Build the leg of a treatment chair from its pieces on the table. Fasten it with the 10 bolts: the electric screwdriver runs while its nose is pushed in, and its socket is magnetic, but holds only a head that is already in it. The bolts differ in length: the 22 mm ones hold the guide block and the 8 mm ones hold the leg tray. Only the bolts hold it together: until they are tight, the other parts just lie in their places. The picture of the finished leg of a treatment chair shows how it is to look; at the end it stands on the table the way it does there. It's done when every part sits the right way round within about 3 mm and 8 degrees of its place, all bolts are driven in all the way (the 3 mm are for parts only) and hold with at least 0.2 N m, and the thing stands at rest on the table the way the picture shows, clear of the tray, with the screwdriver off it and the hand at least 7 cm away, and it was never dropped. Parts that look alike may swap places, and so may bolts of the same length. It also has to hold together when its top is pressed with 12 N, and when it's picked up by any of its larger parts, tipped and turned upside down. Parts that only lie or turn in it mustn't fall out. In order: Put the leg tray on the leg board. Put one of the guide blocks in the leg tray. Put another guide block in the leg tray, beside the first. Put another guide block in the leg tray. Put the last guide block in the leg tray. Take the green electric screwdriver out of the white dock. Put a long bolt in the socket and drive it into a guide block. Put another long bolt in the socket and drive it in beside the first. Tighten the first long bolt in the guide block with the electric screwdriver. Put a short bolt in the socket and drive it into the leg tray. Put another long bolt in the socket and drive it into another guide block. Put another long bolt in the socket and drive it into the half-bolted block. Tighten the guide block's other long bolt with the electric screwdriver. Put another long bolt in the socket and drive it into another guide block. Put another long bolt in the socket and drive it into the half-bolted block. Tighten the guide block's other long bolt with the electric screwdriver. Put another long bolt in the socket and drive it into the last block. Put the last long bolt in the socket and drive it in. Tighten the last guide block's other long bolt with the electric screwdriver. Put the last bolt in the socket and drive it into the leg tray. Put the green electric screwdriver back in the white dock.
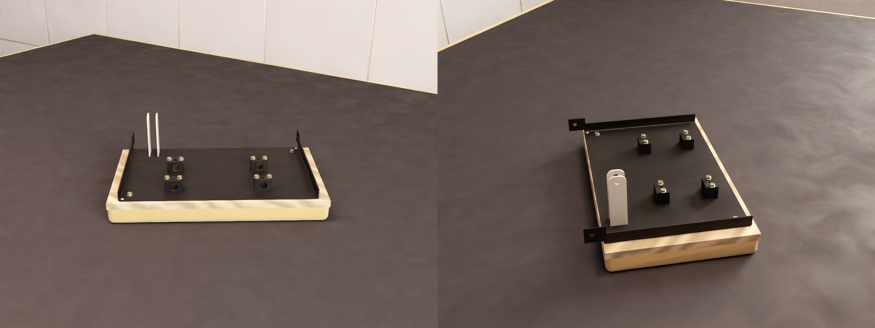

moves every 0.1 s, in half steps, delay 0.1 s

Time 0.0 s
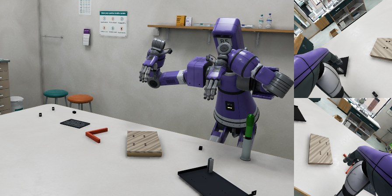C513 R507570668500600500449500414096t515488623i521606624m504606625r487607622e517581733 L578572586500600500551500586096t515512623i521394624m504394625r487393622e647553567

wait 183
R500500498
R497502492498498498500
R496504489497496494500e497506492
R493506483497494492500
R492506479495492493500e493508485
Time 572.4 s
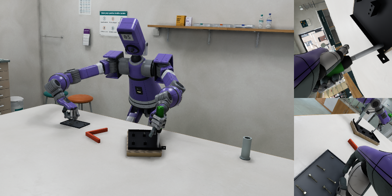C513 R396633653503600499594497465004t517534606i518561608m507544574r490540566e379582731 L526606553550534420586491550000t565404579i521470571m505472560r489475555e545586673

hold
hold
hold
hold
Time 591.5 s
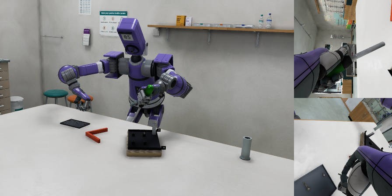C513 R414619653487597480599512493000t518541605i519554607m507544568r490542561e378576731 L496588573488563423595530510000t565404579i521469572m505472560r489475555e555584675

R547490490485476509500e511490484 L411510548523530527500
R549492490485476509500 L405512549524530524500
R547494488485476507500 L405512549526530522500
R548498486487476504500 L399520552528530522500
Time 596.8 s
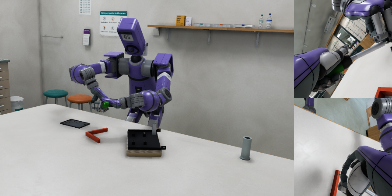C513 R437616643486591462593525526000t517541605i521553607m506544567r490542559e392574717 L440610609436574479576563488000t565404579i521469572m505472560r489475555e526598676

R505496491t502511494m500500497r500501497
R505496493502500502500
R505494491m500501498
R506494489
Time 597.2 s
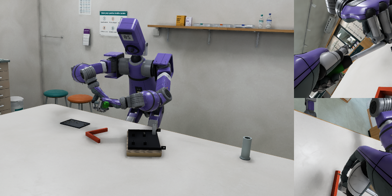C513 R437615641485593466593525527000t518541606i519554607m506544564r490543556e395572714 L440609609436574479576563488000t565404579i521469572m505472560r489475555e526598675

R506494487500500500500m500501499r500500499e513488492
R506494487
R506494487
R506494487
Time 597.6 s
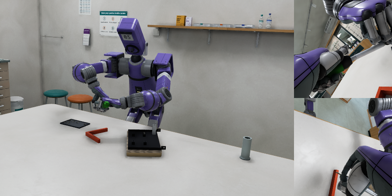C513 R438615640484593466593525527000t519541606i519554607m506545563r490543556e397571713 L440609609436574479576563488000t565405579i521470572m505472560r489475555e526597675

R506492487
R506492487
hold
Rt499510493
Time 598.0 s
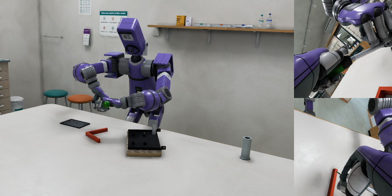C513 R438614638484593467593525527000t520541606i519553607m506545563r490543556e399571712 L441609609435574480576564488000t565405579i521470572m505472560r489475555e526597675

R504496497
R501498504
R499500508t499509494i502492495
R497500509t498507495i501494496m500500501r500500501 Li500500494
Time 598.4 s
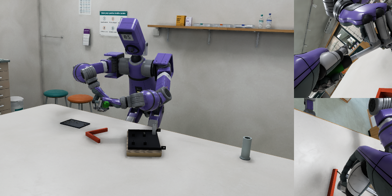C513 R438615639484593466593526527000t519541606i519553607m506545563r490543556e397571712 L440609610435574481576564488000t565404579i521469572m505472560r489475556e526597675

R497500509t499508495i502493496
hold
Rt499507495i501494496
Rt499506496i498495497m500499501r500500501
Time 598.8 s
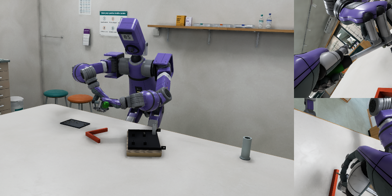C513 R438615640484593466593525527000t518541606i522552607m506545564r490543556e396571713 L440609609436574480576563488000t565404579i521469572m505472560r489475556e526597675

hold
Ri500496497m500499501r500499501
Rt500503498i500498499m500500502r500499502
Rm500500503r500499503
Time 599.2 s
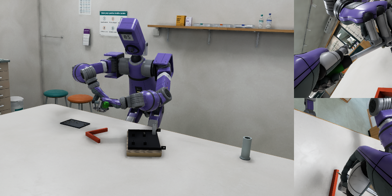C513 R438615640485593466593525527000t517541606i519553607m506544565r490542558e396571713 L440609609436574480576563488000t565404579i521469572m505472560r489475556e526597675

Rm500500503
R502496498
R503494493t500504497m500500502r500500501
R505492491
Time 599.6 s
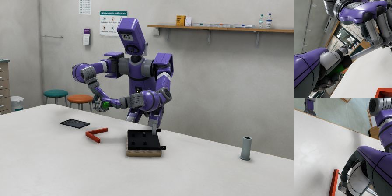C513 R438615640485593466593525527000t518541606i519553607m506544568r490542560e397571713 L440609609436574480576563488000t565404579i521469572m505472560r489475556e526597675

R504492489
R504492489 L498502502
R506490489i501497498
R507490491i501495496
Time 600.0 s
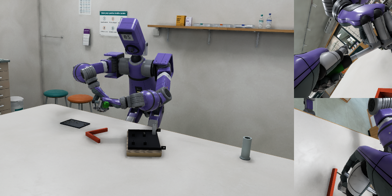C513 R439614638485593466593525527000t518541606i519554608m506544569r490542561e399571711 L440609610435574481576564488000t565404579i521469572m505472560r489475556e526597675

Rt500505497m500500499
Rt500507496i501493496r500500499
Rt500508496m500500499
R499498506t501508495i502493495m500500499r500500498
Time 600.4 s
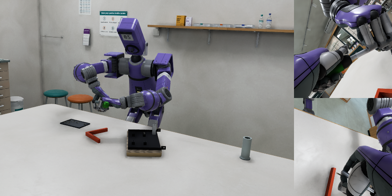C513 R439614637485593466593525527000t517541606i519553608m507544568r490542560e400570711 L440609610435574481576564488000t565404578i521469572m505472560r489475556e526597675

R496500513t501509495i502492495m500500498
R494502515t501509494
R494502515t501510493i500492494r500501499
Ri500491494m500501499
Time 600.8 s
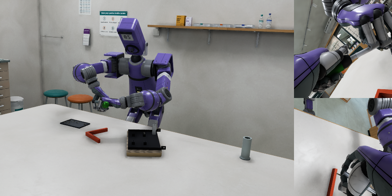C513 R438615639484593465593526527000t517541606i520553608m507544566r490542559e397571713 L440609610435574481576564488000t565404578i521469572m505472560r490475556e526597675

Rt503511493m500501498r500501498
Rt503512492i502490493
hold
Rm500500499r500500499
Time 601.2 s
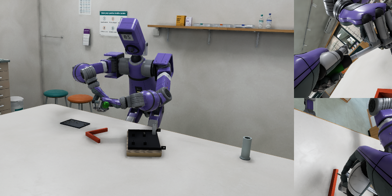C513 R438615639485593466593525527000t517541606i520553608m507545564r490543557e397571713 L440609610435574481576564488000t565404578i521469571m505472560r489475556e526597675

hold
hold
hold
R502498502t502510493i500492494
R501498506t501508495i499494496m500500499
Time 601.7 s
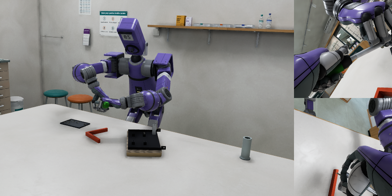C513 R438615640485593466593525527000t518541606i521553608m507545563r490543556e397571713 L440609610435574480576563488000t565404579i521469571m505472560r489475555e526597675

R500498510t501506496i499495497
R498500514t501505497i499496498
R496500515t501505497i501497498
R496502515t501504497i501498499m500500501
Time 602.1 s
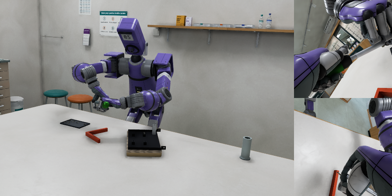C513 R438615642485593466593525527000t518540607i519553608m507545562r490543556e394572715 L440609610435574480576563488000t565404579i521469571m505472560r489475555e526597675

R498500511m500500502r500500501
Ri500498499m500500503r500499502
R498500502t500503498m500499503
Rr500499502
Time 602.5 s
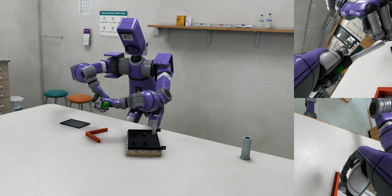C513 R437614643485593466593525527000t518541606i519553608m507545565r490542557e393572715 L440610609436574479576563488000t565404579i521469572m505472560r489475555e526598676

Ri500498499m500500502
Rr500500502
Rm500500501
Rt500502498
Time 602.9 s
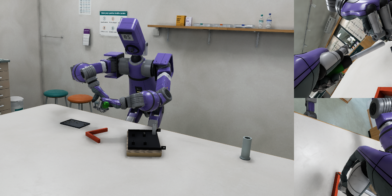C513 R437615643485593466593525527000t518541606i519553608m507544567r490542560e393572715 L440610609436574479576563488000t565404579i521469572m505472560r489475555e526598676

Rm500500501
Ri500499499
hold
hold
